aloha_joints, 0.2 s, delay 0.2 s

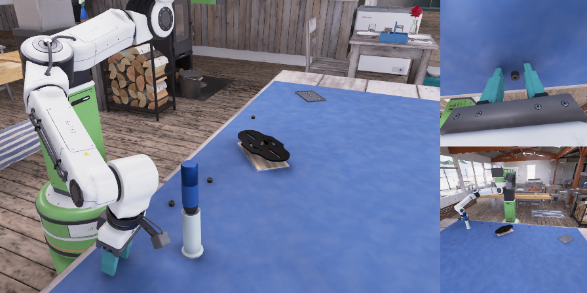R joints 96 84 -115 69 -97 79 -30, 535 -483 18, -29 -4 -96, 12 -99 0, 38. Torso joints 393. Base. Camera 951 -876 557, -37 81 -46, 91 41 0
[1.679, 1.466, -2.000, 1.212, -1.685, 1.382, -0.524, 0.41, 0.393, 0.000, 0.000, 0.000]

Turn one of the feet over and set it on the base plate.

[1.677, 1.460, -2.000, 1.194, -1.678, 1.387, -0.534, 0.38, 0.393, 0.000, 0.000, 0.000]
